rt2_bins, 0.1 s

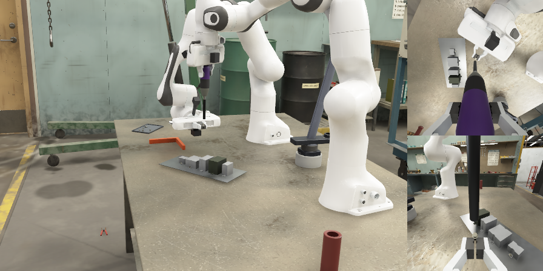R 387 -172 886, -18 98 0, 98 18 0, 3. L 381 -155 1102, 1 -1 -100, -75 -66 0, 37. Camera 793 1525 1346, -23 -93 -27, -97 23 1

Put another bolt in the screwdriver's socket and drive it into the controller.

0 128 129 128 128 128 128 237 128 128 128 128 128 128 255
